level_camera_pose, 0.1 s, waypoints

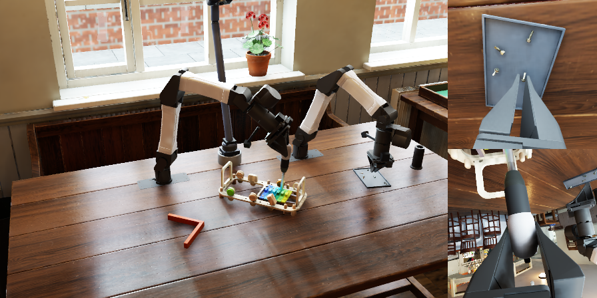R 210 761 1527, 75 63 -23, 29 0 96, 34. L 579 918 1683, 0 100 0, 100 0 8, 10. Camera 952, 0 44 90, 100 1 0
R552690632575563477529500596034 L645729671500600500600500508010

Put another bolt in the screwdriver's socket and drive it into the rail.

R550690633578558476529500596024
